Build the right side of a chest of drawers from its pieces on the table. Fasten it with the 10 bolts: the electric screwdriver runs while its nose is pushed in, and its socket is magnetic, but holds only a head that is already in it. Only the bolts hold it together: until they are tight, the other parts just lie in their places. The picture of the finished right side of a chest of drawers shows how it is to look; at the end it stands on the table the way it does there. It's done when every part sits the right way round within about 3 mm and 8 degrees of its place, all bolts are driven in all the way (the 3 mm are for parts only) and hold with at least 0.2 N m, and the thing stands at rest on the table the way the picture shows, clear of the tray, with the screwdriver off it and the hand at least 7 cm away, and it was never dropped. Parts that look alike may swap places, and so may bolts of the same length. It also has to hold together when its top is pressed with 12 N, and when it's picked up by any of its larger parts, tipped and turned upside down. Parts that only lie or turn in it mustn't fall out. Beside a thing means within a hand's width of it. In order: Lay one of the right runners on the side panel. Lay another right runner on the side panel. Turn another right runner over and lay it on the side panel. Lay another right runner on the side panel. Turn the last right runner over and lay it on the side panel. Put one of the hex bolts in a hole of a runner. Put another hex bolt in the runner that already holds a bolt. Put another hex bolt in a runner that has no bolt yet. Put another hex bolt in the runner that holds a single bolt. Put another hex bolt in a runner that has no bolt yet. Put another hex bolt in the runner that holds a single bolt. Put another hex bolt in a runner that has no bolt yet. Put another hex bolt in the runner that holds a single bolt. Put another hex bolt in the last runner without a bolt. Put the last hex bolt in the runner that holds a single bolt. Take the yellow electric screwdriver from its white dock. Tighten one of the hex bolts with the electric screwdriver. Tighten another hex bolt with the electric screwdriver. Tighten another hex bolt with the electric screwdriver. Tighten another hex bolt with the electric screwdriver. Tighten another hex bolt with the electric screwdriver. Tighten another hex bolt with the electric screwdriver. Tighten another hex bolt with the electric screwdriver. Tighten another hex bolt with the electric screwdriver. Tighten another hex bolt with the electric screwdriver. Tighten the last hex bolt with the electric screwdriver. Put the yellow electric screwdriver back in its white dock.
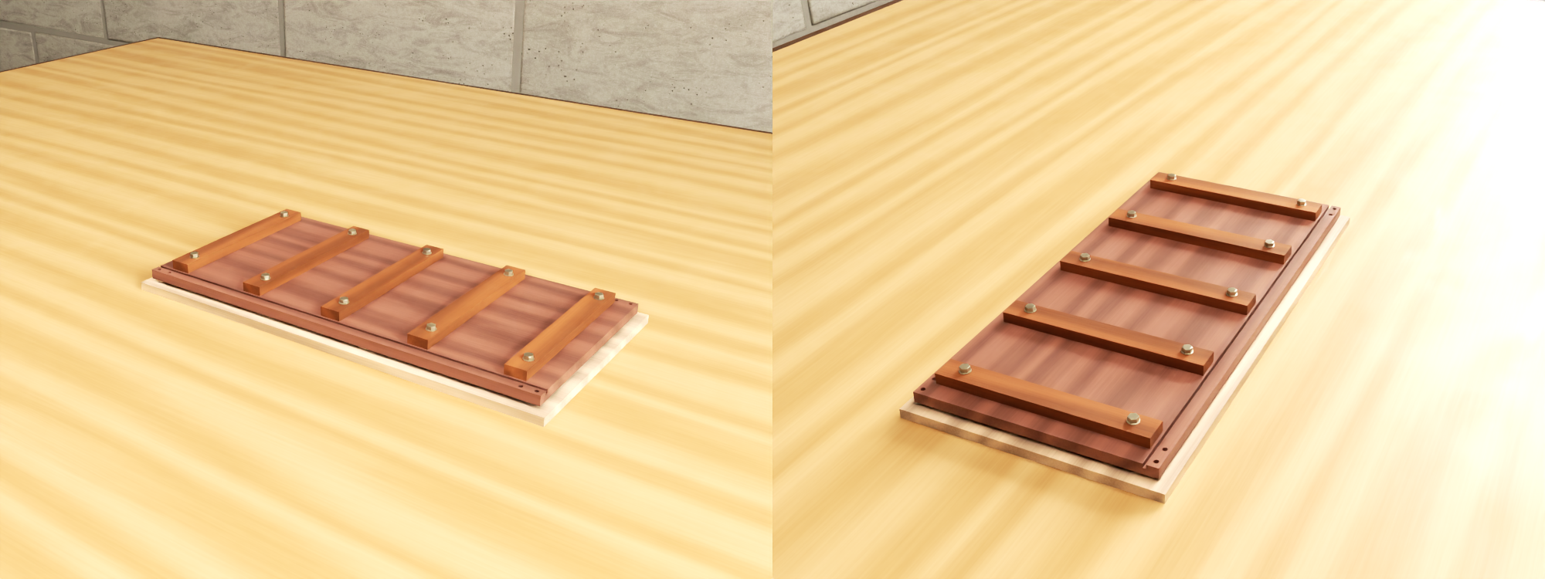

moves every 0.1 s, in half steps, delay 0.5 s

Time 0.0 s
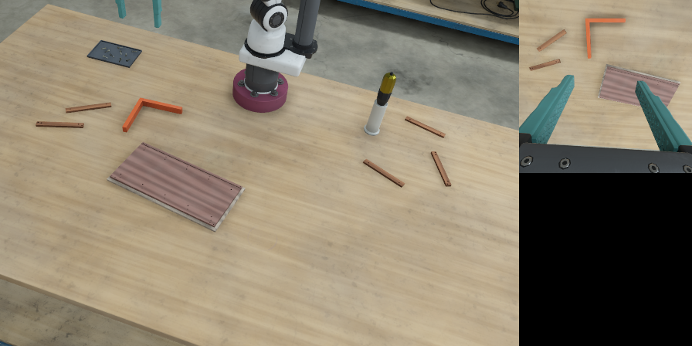C548 R445669516499600498594501467080

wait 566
R498504501500502500460
R490518502500506500460
R480536505500512500460
R467558508500520500461
R456574513500526500500
R450584516500528500500
R446588516501530502500
R446588516499530503500
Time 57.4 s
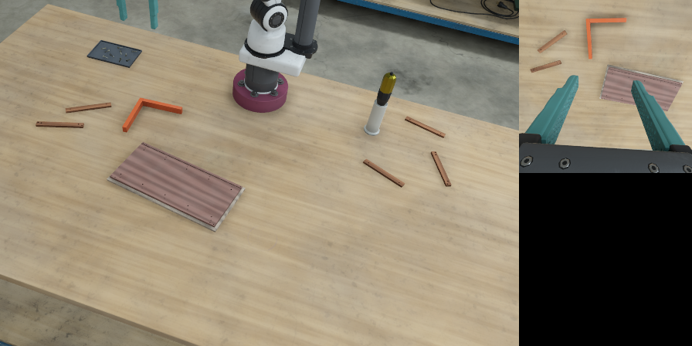C548 R443673516499600498593501463055

R447586515499530503500
R446584516501530502500
R444584516501532502500
R445582518499532503500
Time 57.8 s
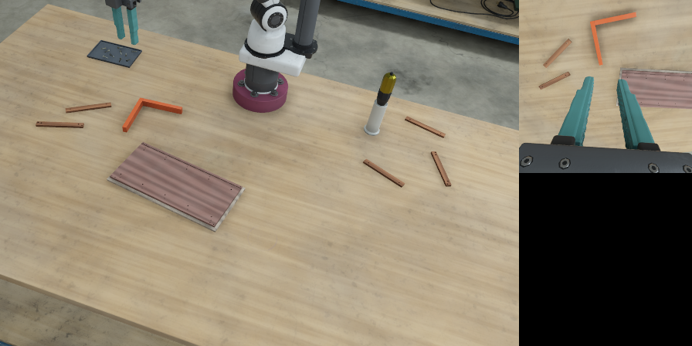C548 R431692520499600499582500443030

R445582518499532503500
R443584519502532504500
R440588518502532504500
R439588516499532503500
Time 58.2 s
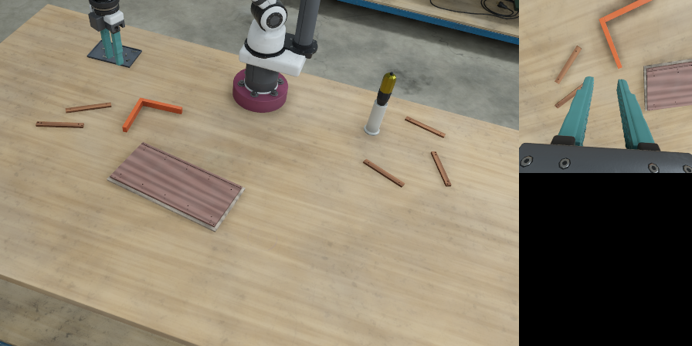C548 R420710524499600499568500426030

R439586516499532503500
R444582516500530504500
R451578513500526504500
R468562508499518503500
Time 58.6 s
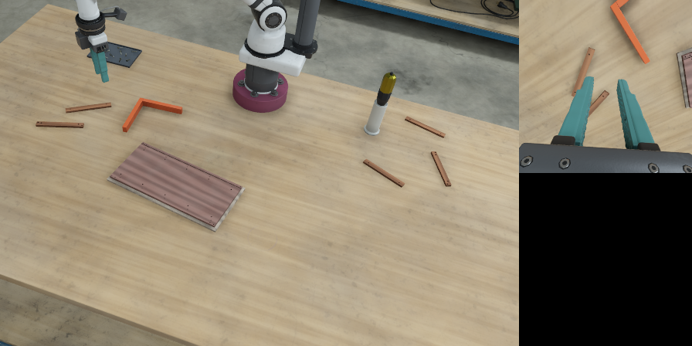C548 R410725527499600500552501414030

R484544503499510503500
R493522499
R496508500
hold
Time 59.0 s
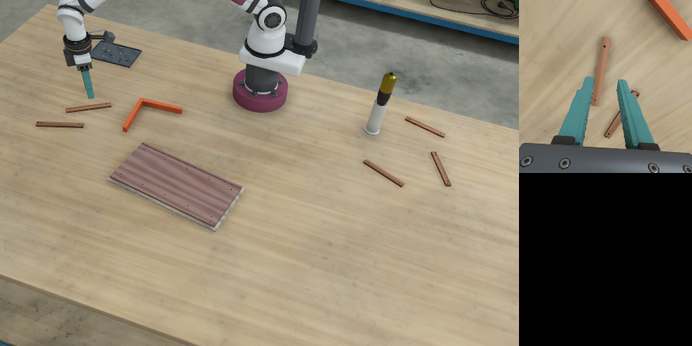C548 R399742531499600501533501406030

hold
hold
hold
hold
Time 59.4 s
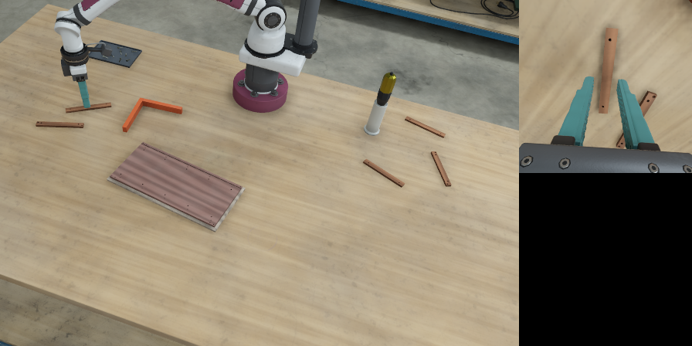C548 R396748531498600500529501404030

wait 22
R502504499
R505516498
R508524499
R504524500
R500518500
hold
R500502500
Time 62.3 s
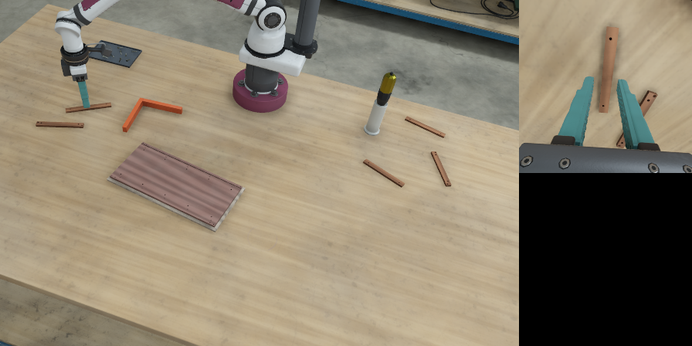C548 R397750531497600500529501404030

R500500500500500500479
hold
hold
hold
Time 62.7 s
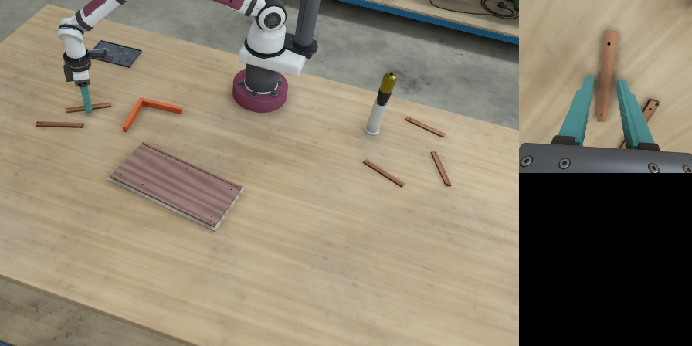C548 R397753531498600500529501404030

hold
hold
hold
R500500500500500500490
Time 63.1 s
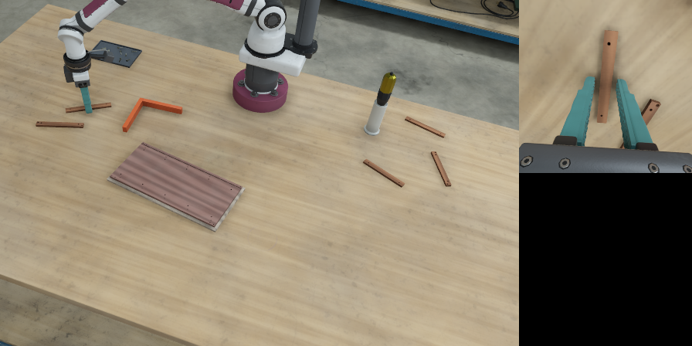C548 R397753531498600500529501404014

hold
hold
hold
hold
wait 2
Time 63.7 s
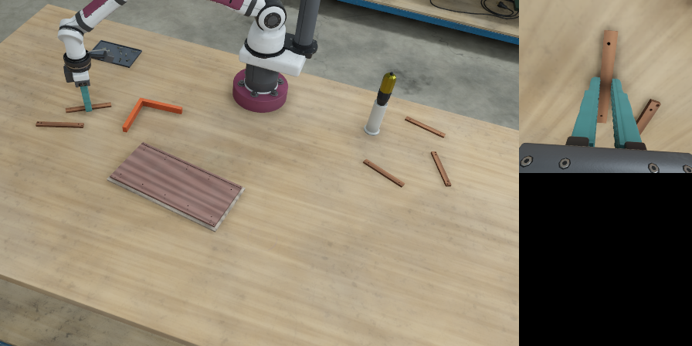C548 R397753531498600500529501404014

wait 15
R502498499
R505482498500498500500
R511464491500494500500
R535460471500488500500
R561466451501484497500
R581472435501482497500
R587476430501482497500
R591480429499482498500
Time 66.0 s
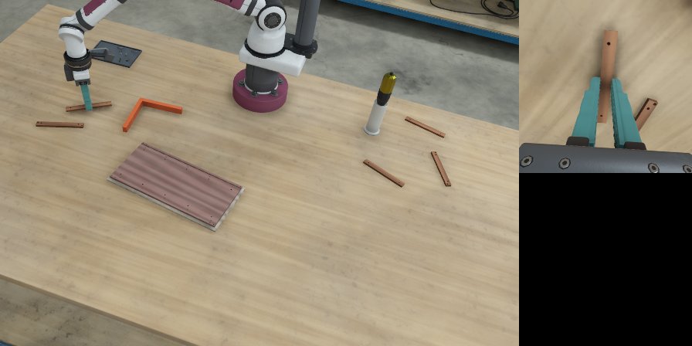C548 R398750530497600500530501405014

R590482427498482496500
R587482426498482496500
R587484426498482496500
R588488428499480498500
